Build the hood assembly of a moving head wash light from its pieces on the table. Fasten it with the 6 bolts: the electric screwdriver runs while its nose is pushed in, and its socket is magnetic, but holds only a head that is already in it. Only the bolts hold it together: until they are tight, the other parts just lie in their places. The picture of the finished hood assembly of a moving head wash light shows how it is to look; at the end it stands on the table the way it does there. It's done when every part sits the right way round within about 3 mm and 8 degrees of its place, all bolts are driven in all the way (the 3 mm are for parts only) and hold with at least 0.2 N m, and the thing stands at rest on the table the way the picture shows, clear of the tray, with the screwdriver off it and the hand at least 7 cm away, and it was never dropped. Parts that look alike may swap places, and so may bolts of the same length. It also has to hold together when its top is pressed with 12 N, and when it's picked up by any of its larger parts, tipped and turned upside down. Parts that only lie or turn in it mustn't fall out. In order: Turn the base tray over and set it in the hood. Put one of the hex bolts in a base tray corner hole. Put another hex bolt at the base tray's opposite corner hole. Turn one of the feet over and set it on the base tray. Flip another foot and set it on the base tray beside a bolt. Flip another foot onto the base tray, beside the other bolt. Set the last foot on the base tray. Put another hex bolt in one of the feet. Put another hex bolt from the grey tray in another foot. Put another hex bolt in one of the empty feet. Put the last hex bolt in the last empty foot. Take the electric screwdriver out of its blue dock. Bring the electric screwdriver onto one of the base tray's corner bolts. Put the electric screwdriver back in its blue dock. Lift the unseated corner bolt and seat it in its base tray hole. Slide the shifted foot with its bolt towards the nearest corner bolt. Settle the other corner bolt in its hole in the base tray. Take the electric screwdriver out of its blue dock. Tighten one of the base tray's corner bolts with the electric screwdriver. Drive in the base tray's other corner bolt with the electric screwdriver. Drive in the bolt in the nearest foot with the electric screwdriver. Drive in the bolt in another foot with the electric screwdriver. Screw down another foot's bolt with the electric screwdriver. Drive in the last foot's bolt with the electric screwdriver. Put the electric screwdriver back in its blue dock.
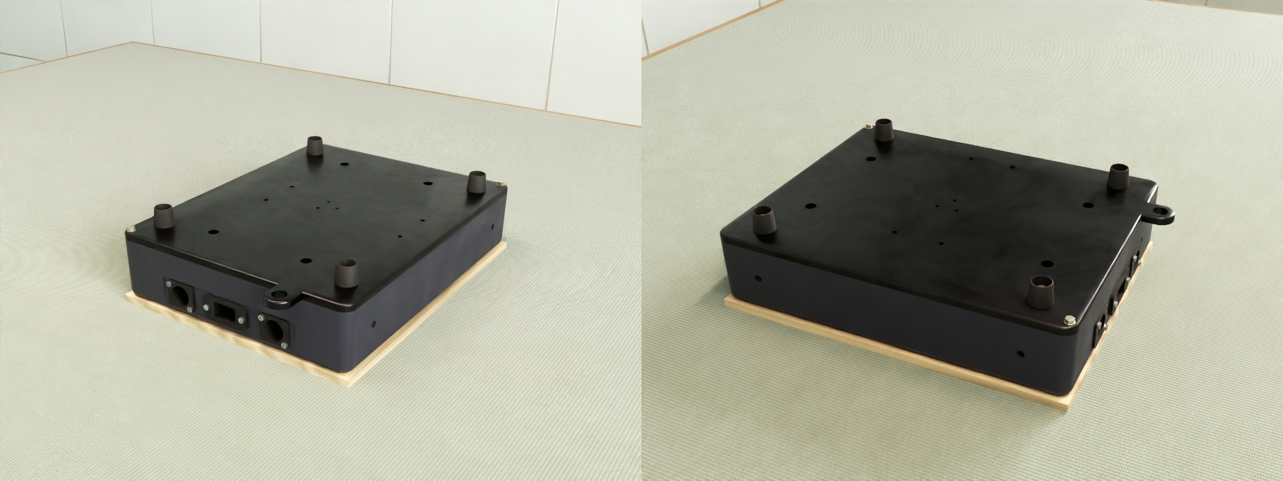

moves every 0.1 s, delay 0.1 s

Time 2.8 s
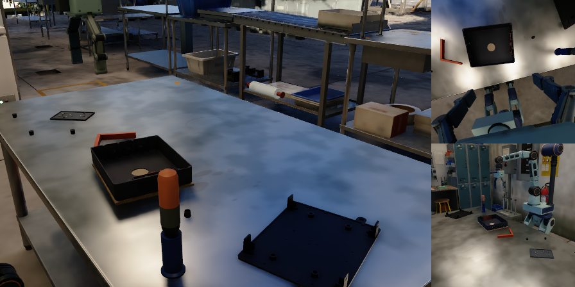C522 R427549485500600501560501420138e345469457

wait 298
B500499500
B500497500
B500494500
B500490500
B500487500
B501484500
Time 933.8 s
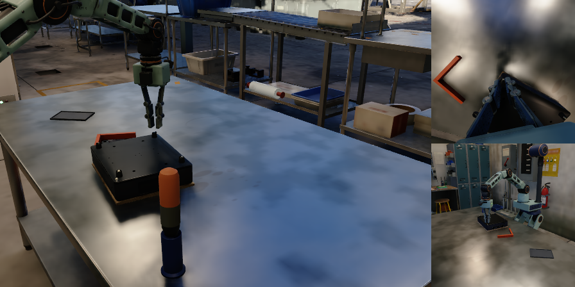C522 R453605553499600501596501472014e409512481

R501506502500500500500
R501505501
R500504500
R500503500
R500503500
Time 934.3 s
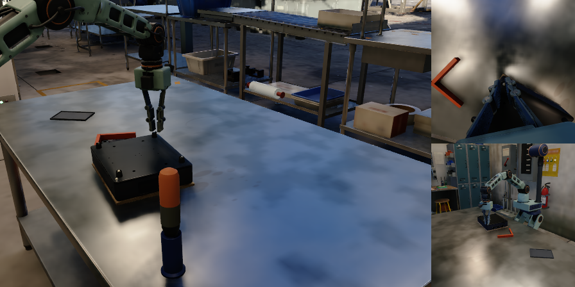C522 R454609554499600500596501472014e410514482

R501503500
R500503500
hold
hold
hold
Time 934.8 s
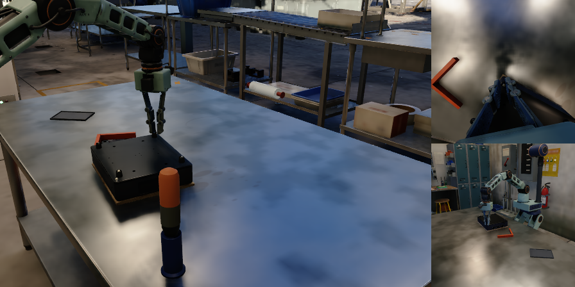C522 R454610554499600500596501472014e410514482

hold
hold
hold
hold
R500500500500500500492
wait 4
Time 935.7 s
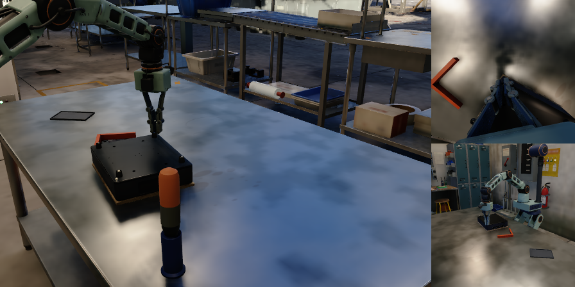C522 R454610554499600501596501472006e410514482

R500500500500500500497
hold
hold
hold
hold
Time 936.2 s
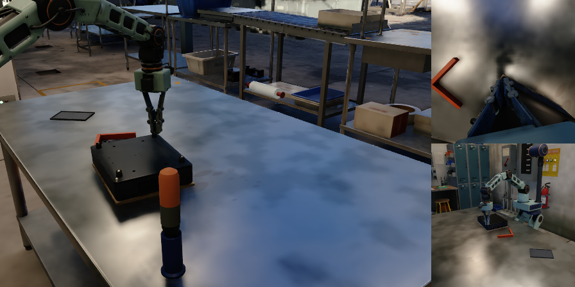C522 R454610554499600501596501472006e410514482

hold
hold
hold
hold
hold
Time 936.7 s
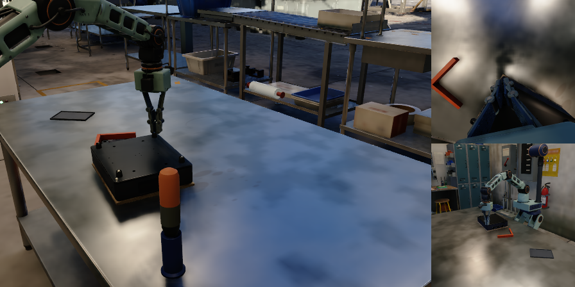C522 R454610554499600501596501472006e410514482

hold
hold
hold
hold
hold
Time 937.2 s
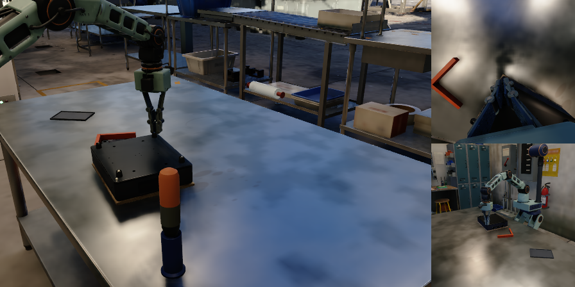C522 R454610554499600501596501472006e410514482

R500499501
hold
hold
hold
hold
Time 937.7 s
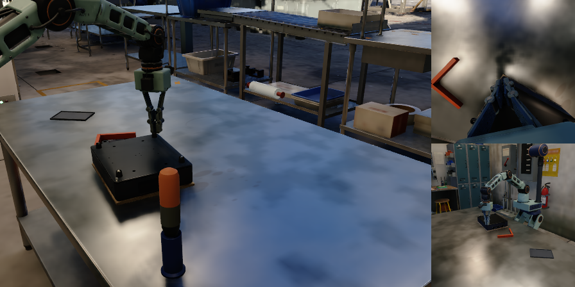C522 R454610554499600500596501472006e410515482

hold
hold
hold
hold
hold
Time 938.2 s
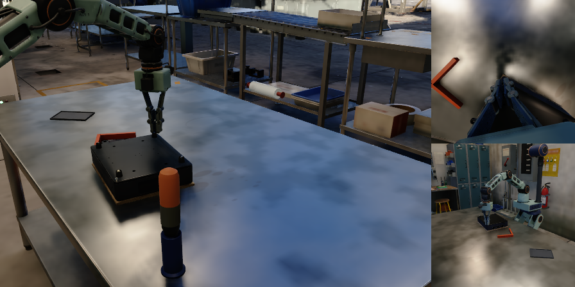C522 R454610554499600500596501472006e410515482

hold
hold
hold
hold
hold
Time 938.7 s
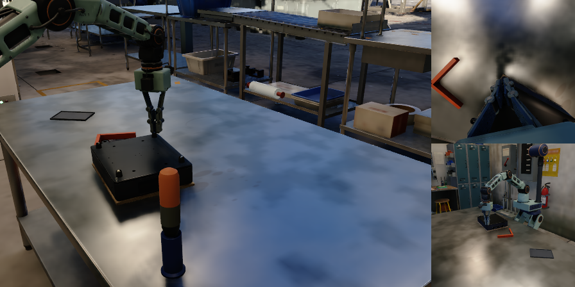C522 R454610554499600500596501472006e410515482

R500501501
hold
R501502501
R501502500
R500500500
